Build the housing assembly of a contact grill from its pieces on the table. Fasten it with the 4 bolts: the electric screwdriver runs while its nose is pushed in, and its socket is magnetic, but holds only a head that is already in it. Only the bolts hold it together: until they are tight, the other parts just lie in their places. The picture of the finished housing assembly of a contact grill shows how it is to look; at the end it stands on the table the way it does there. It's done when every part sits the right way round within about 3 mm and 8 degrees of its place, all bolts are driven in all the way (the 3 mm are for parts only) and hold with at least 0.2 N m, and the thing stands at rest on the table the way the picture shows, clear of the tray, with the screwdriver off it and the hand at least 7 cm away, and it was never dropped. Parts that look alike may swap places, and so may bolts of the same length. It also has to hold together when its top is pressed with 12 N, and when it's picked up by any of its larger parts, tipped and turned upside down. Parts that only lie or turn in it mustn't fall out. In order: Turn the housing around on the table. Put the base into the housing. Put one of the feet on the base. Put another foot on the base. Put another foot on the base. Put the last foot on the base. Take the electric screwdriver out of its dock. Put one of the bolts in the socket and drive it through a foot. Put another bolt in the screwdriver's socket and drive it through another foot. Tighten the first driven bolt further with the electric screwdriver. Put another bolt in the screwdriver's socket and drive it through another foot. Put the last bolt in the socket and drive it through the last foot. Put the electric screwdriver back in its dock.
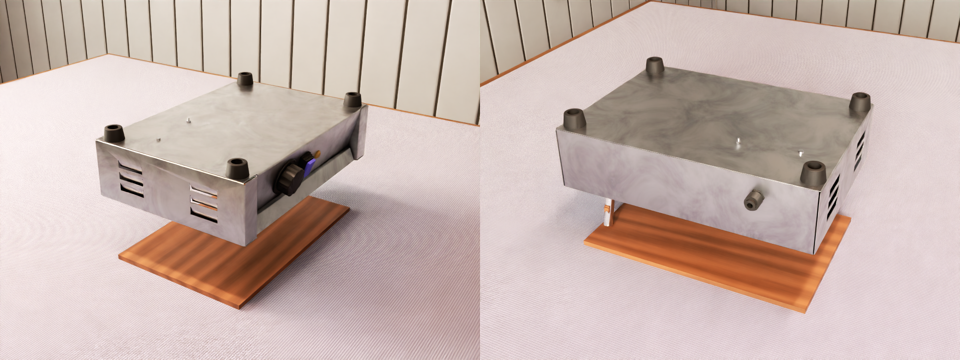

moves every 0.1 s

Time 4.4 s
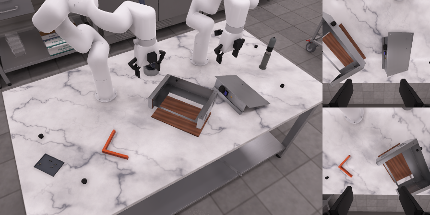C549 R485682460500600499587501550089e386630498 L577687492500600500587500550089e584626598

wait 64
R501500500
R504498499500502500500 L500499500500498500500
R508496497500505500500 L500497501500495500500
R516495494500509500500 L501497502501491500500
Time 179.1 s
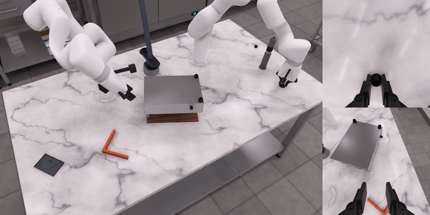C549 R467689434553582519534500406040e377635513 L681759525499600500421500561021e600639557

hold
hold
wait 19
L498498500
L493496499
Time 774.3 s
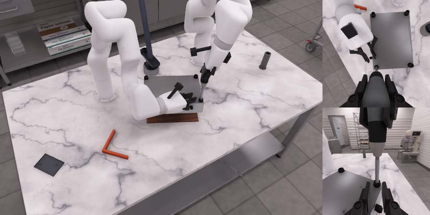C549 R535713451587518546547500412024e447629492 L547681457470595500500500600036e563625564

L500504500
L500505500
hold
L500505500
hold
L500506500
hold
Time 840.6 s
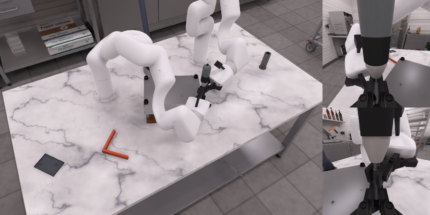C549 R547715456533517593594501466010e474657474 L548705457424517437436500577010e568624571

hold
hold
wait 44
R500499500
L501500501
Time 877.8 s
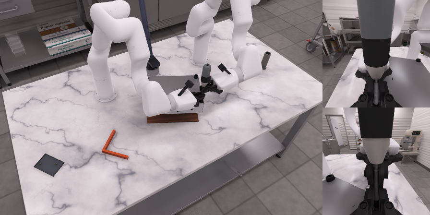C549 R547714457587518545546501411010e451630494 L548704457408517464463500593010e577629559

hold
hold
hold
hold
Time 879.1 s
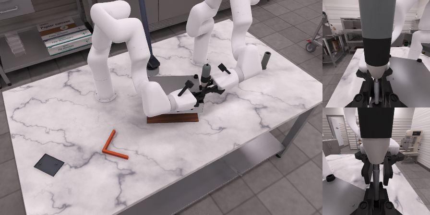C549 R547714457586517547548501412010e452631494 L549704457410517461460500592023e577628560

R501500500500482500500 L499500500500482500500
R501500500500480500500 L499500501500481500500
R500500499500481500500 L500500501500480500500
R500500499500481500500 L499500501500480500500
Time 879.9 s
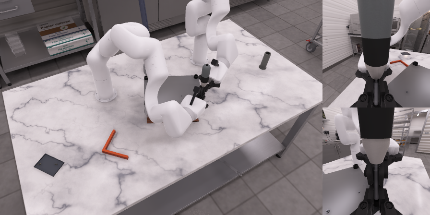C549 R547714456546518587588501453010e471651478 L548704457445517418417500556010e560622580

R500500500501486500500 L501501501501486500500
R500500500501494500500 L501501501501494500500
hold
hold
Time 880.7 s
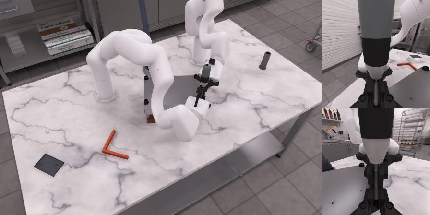C549 R547714456535517592593500464010e473656474 L548704457456517412410500545010e557622583

hold
hold
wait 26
L502501501500500499516
hold
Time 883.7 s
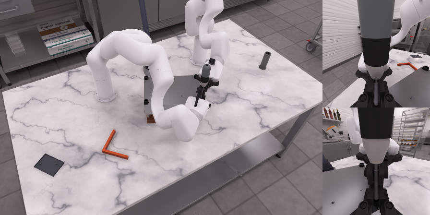C549 R547714456535518592593500464010e473656474 L548704457456516412410500545010e557622583

hold
hold
L498499499500500500500
hold
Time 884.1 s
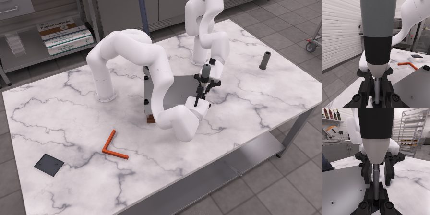C549 R547714456535517592593500464010e473656474 L548704457457517411410500544026e557622584

L499500500
L501500502
L502499505
L505497509
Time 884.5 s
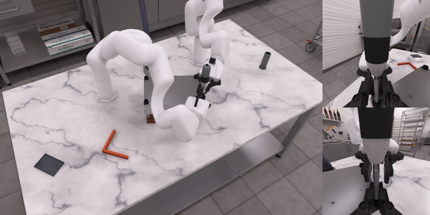C549 R547714456535517592593500464010e473656474 L549704459457517412410500544027e556622585

L509496514500500500538
L511495517501500500500
L511494520502501499500
L511493519504503498500
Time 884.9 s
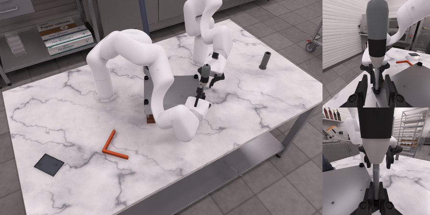C549 R547714456535517592593500464010e473656474 L553702467456520412411500545041e552623593

L513491517507503496500
L513488513510505494500
L514485511512506492500
L513483508514506491500
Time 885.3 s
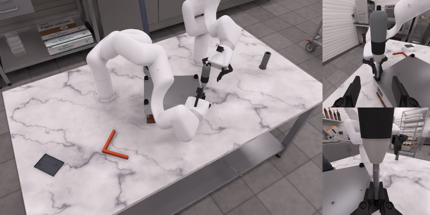C549 R547714456535517592593500464010e473656474 L559697472452537420414501551065e547625603

L511483506515505491500
L509483505515505491500
L507481504515505490500
L503483503515504489500
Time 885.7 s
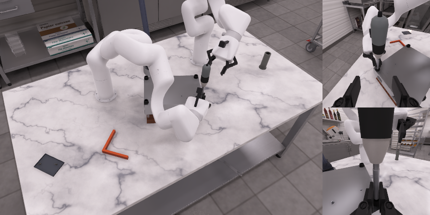C549 R547714456535517592593500464010e473656474 L562689475454559434418500557064e544627606

L500483501515503489500
L498484501515503489500
L499484500515503489500
L498485498515503489500
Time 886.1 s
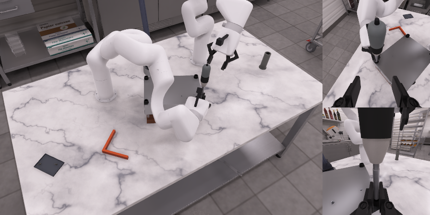C549 R547714456535517592593500464010e473656474 L562682475463579451420500560064e542627603

L497486496514502489500
L494490492512501490500
L489491487511501491500
L486495484509501493500
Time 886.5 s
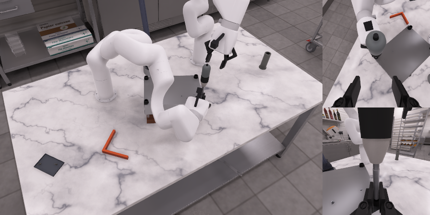C549 R547714456535517592593500464010e473656474 L558678471474591467421500562065e545624595

L486497483507501495500
L489499486505500496500
L493499490503500497500
L495498494
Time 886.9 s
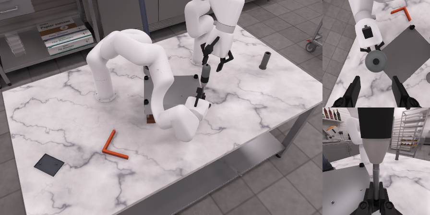C549 R547714456535517592593500464010e473656474 L555677466479594473422500562064e549623588

hold
hold
L500500500
hold
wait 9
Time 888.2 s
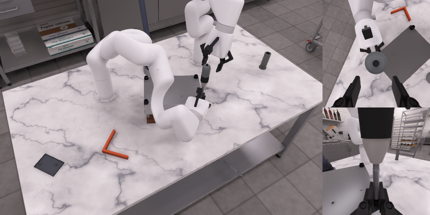C549 R547714456535517592593500464010e473656474 L554678465479594473422500562065e550623587

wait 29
L499501498
L496501495
L492502491
L489503487
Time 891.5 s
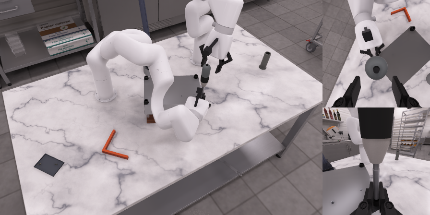C549 R547714456535517592593500464010e473656474 L553678463479594473422500562064e551623586

L488505485
L488505484
L490503488500500500500
L493502493
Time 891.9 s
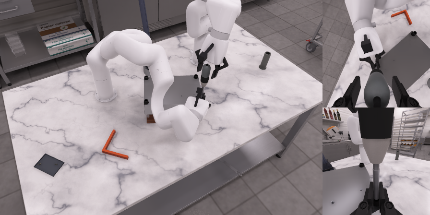C549 R547714456535517592593500464010e473656474 L548680457479594474422500562065e555622580

L496501496
L498500499
hold
hold
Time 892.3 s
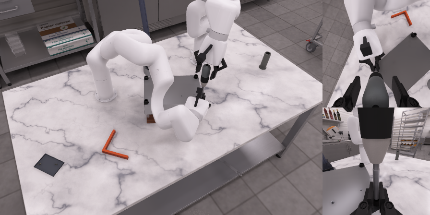C549 R547714456535517592593500464010e473656474 L547680456479594474422500562064e556622579

hold
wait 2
L500500500500500500460
L500500500500500500460
L500500500500500500460
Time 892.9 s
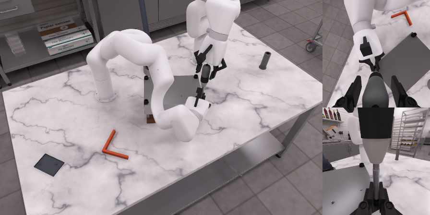C549 R547714456535517592593500464010e473656474 L547680456479594474422500562056e556622579

L500500500500500500460
L500500500500500500460
L500500500500500500462
hold
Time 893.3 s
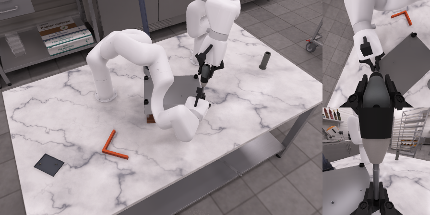C549 R547714456535517592593500464010e473656474 L547680456479594474421500562036e556622579

hold
hold
hold
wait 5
R500500500500500501516
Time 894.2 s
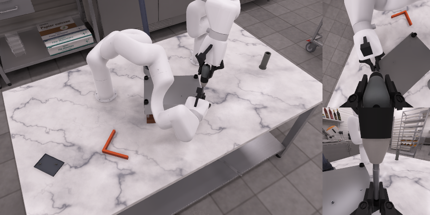C549 R547714456535517592593500464010e473656474 L547680456479594474422500562036e556622580

hold
hold
hold
hold
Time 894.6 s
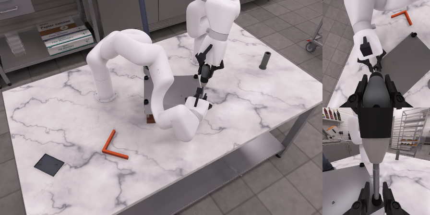C549 R547714456535518592593501464026e473656474 L547680456479594473422500562036e556622580

hold
R500499499500500500504
R498498496
R496497490
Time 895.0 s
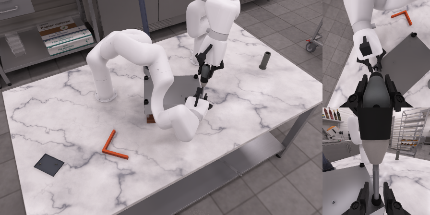C549 R547714455535518592593501464031e473656474 L547680456479594474422500562036e556622580

R493496483
R491494479
R491492478
R493492481
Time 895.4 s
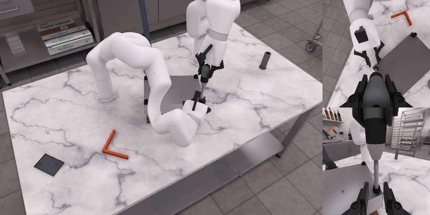C549 R544711447535518592593501464030e472658468 L547680456479594473422500562036e556622580

R495495488
R497498494
hold
hold
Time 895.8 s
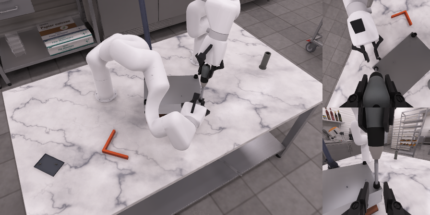C549 R542710443535518592593501464030e471659466 L547680456479594474422500562036e556622580

R500500500
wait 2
L500500500
L500498499
L501495499
L501493499
L501491499
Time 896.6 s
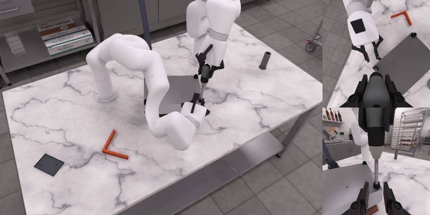C549 R542710443535518592593501464030e471659466 L547679456479594474422499562036e556622579

L500491499
L500495500
L500496500
L501497500
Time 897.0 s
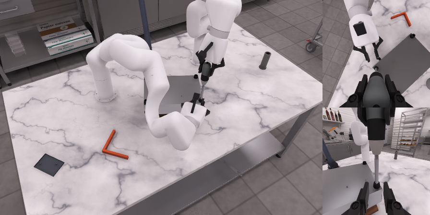C549 R542710443535518592593501464030e471659466 L547677456479594474422500562036e556622579

L501497501
L500496501
L500495500
L500494500
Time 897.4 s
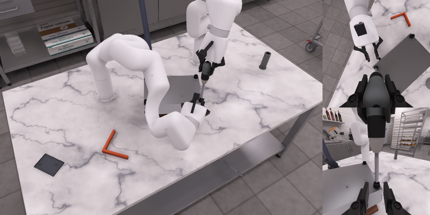C549 R542710443535518592593501464030e471659466 L547676456479594474422500562036e556622579

L500493499
L500493499
L500494500
L499495500
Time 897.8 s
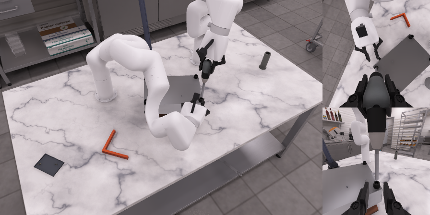C549 R542710443535518592593501464030e471659466 L547674456479594474422500562036e557622579

Re503503501 L500496500
hold
hold
hold
hold
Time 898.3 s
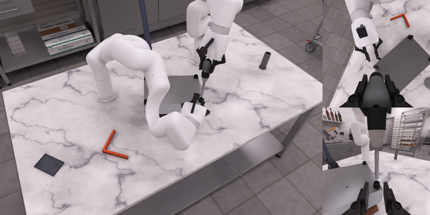C549 R542710443535517592593501464030e471660466 L547673456479594474422500562036e557622579

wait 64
L500500500
L500503501
L500505501
L500505501
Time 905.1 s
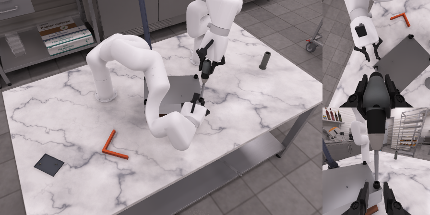C549 R542710443535518592593501464030e471660466 L547674456479594474422499562036e556622579

L501504500
L501504500
L501504499
L500504500
